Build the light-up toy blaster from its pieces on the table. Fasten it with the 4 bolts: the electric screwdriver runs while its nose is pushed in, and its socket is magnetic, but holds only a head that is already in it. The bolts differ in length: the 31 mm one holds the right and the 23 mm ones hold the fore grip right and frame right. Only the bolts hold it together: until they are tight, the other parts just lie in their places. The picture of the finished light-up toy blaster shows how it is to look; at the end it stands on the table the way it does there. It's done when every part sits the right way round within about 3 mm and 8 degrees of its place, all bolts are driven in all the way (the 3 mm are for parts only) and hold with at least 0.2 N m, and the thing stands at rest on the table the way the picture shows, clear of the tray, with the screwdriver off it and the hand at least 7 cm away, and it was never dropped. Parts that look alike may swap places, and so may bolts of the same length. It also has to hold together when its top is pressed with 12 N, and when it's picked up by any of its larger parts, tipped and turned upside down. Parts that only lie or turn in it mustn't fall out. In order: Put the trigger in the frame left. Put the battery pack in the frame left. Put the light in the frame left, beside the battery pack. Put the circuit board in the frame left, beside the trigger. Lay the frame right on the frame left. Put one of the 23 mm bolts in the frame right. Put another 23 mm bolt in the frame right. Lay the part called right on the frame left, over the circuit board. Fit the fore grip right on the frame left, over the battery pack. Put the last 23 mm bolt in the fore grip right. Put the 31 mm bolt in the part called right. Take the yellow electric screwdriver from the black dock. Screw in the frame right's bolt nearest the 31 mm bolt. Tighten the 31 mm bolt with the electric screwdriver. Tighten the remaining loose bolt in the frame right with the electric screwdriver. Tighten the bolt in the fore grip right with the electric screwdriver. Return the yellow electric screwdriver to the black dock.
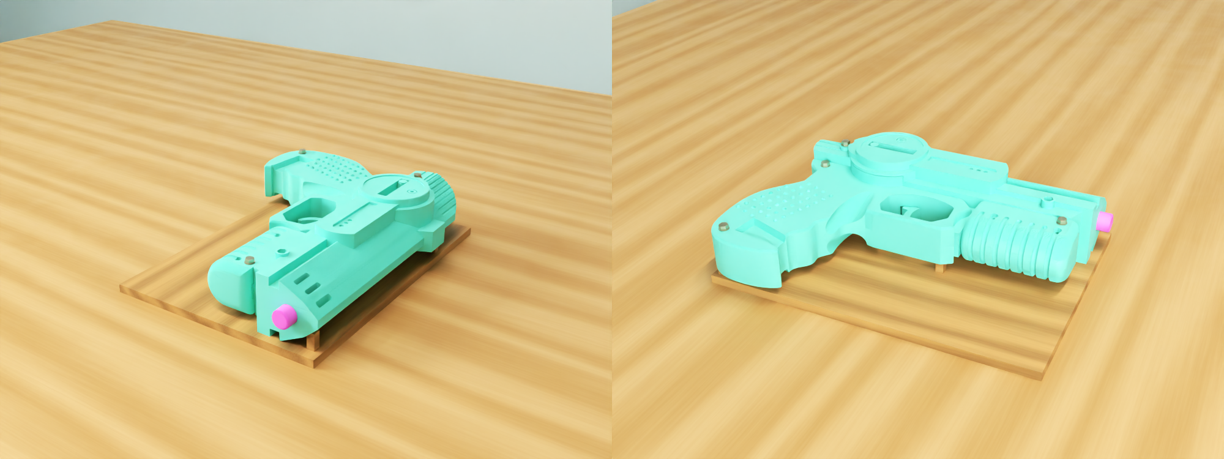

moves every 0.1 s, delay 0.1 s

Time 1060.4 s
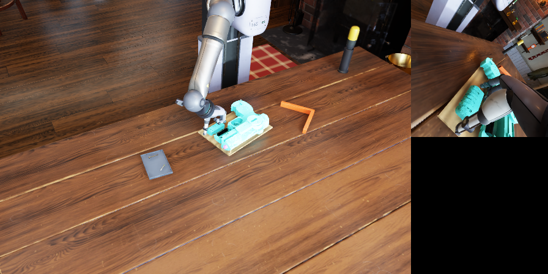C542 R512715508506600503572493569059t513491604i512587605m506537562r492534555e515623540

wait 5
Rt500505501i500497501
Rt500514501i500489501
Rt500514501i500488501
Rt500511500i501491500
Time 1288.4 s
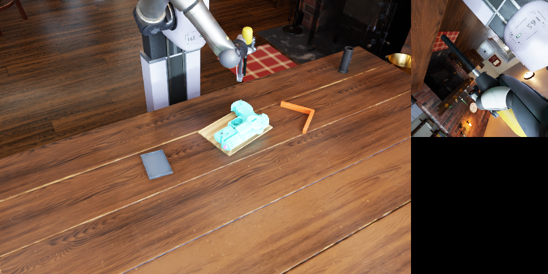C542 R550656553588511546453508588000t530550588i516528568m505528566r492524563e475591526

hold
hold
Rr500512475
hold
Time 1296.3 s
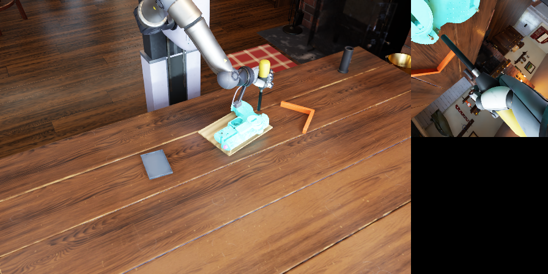C542 R565673517598520494502519598000t531550588i516528568m505527566r493524562e477600519

Rt498511493
R499502501
hold
hold
Ri500509474
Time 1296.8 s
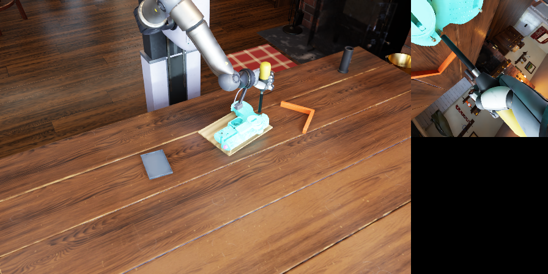C542 R565675517598520494502519598000t531550588i517528567m505527566r493523562e478602518

hold
hold
Rm499508475
hold
hold
Rt497511494
Rm500508475
hold
Ri499509474
hold
hold
hold
hold
hold
hold
Ri500509474m501508475
hold
hold
hold
hold
hold
hold
Rm500508475
hold
hold
Ri501509474
hold
hold
hold
hold
hold
hold
Ri500509474
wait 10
R499500502500500501500
R498501502
R498502502
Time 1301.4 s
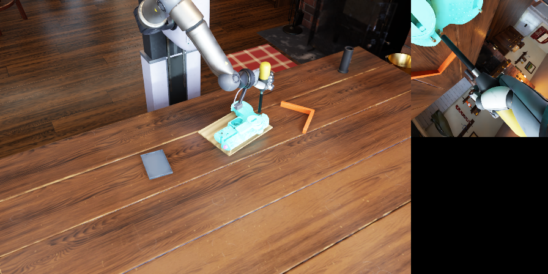C542 R565675517598520494502519598000t531550588i516528568m505527566r493523562e478601518

R499502501i499509474
Rm499508475
R500500501
hold
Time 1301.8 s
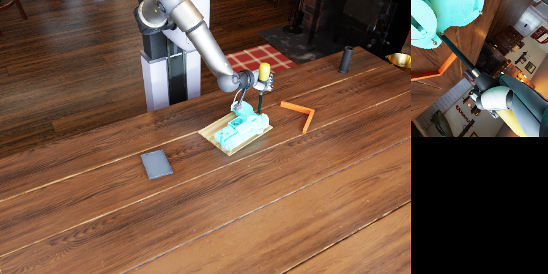C542 R565676517598520494502519598000t531550588i516528568m504527566r493523562e478602518

Rm500508475
hold
Ri500509474
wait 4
Rm501508475
hold
hold
hold
Ri501509474
hold
hold
R500500501
R500501501m500508475
hold
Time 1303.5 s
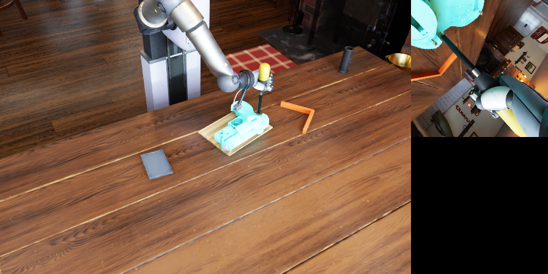C542 R565676517598521494502519598000t531550588i516528567m505527566r493523562e479602518

R500501502
R500501502
R501502502i500509474
R501502501
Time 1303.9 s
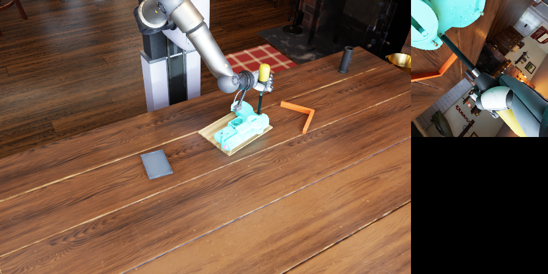C542 R565677517598520494502519598000t531550588i516528567m505527566r493523562e479603518

R501503501
hold
R500504500501500500500r500513475
R500504500
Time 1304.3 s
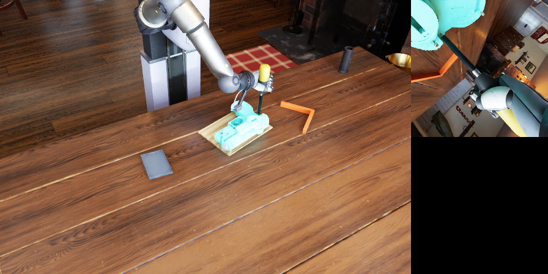C542 R565677518598521494502519598000t531550588i516528567m505527566r493523562e479603518

R500504500
R500504501
R500503501
R500503501r499513475
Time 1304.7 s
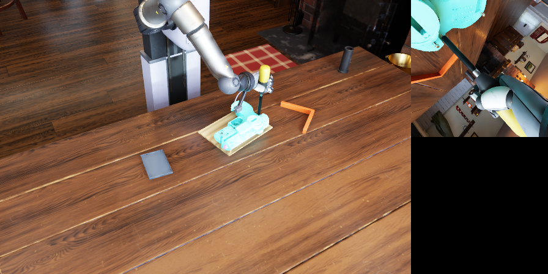C542 R565678517598521494502518598000t531550588i516528567m505527566r493523562e480604517

R500503501
hold
hold
hold
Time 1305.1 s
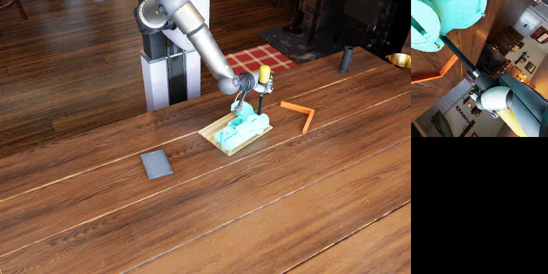C542 R565678517598521494502519598000t531550588i516528567m505527566r493523562e480604517

hold
hold
Rm500508475
hold
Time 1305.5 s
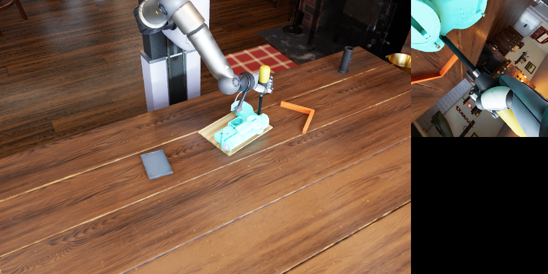C542 R565678517598521494502519598000t531550588i516528567m505527566r493523562e480604517

hold
hold
Ri499509474
hold
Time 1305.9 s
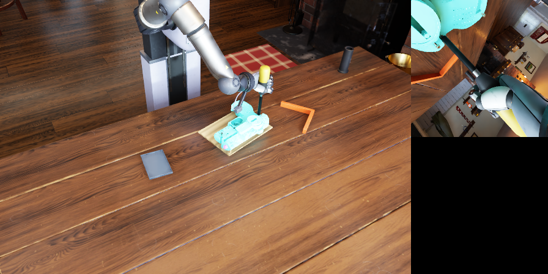C542 R565678518598521494502519598000t531550588i516528567m504527566r493523562e480604517

hold
R499502500
hold
Ri500509474
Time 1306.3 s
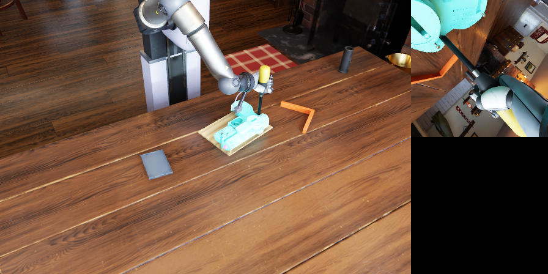C542 R565678517598521494502519598000t531550588i516528568m504527566r493523562e480604517

Rr499513475
hold
hold
hold
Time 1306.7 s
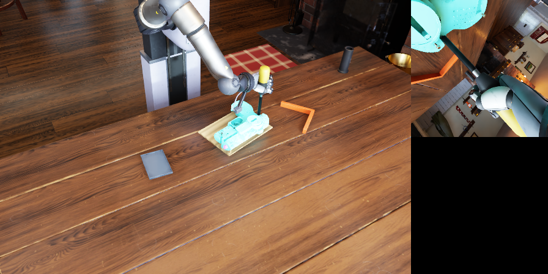C542 R565678517598521494502518598000t531550588i516528568m504527566r493523562e480604517

hold
hold
Ri501509474
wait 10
Rm501508475
hold
Ri500509474
hold
hold
hold
hold
hold
hold
Rm500508475
hold
hold
R500502501
hold
hold
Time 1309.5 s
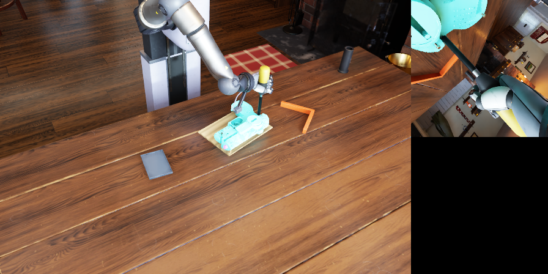C542 R565679517598521494502518598000t531550588i516528567m505527566r493523562e480604517

hold
hold
R499502501
hold
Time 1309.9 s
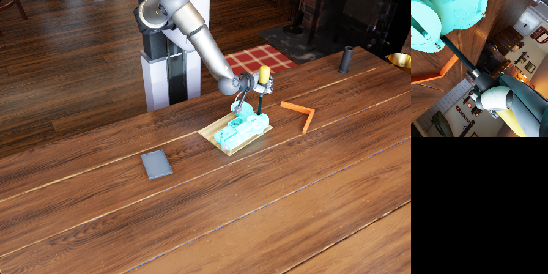C542 R565679517598521494502519598000t531550588i516528567m505527566r493523562e480604517

R499503501
hold
hold
hold
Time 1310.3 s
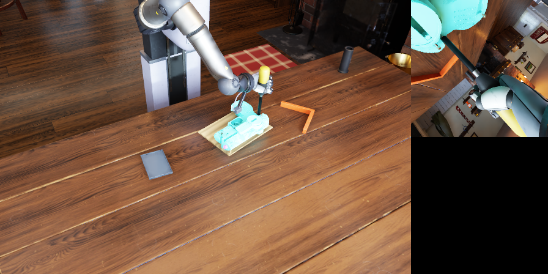C542 R565679517598521494502519598000t531550588i516528568m505527566r493523562e480604517

R500502501
hold
hold
R500503501
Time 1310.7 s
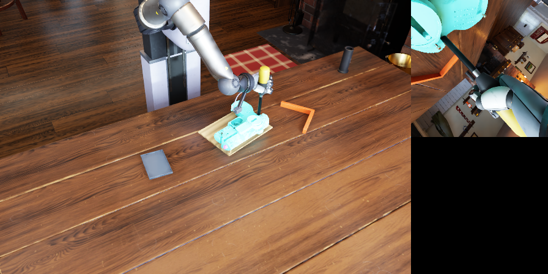C542 R565679517598521494502519598000t531550588i516528568m505527566r493523562e480604517

hold
hold
hold
R499502501
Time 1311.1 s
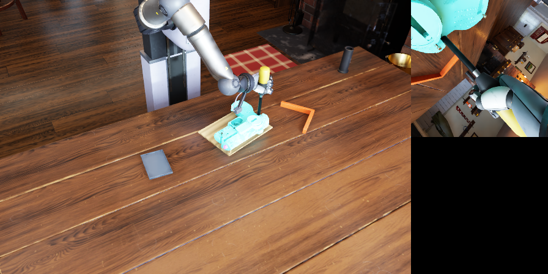C542 R565679517598521494502519598000t531550588i516528567m505527566r493523562e480604517

hold
hold
hold
hold
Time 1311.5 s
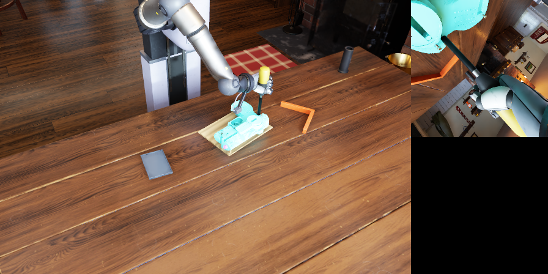C542 R565679517598521494502519598000t531550588i516528568m505527566r493523562e480604517

R500503501
hold
hold
Rt498511494
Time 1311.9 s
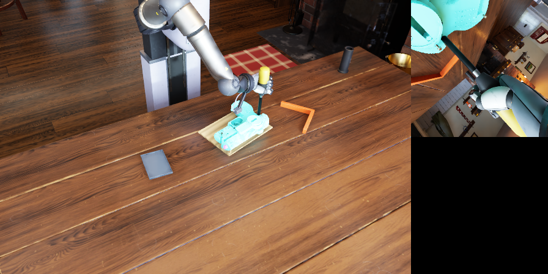C542 R565679517598521494502519598000t531550588i516528567m505527566r493523562e480605517

hold
hold
hold
Rt498511493
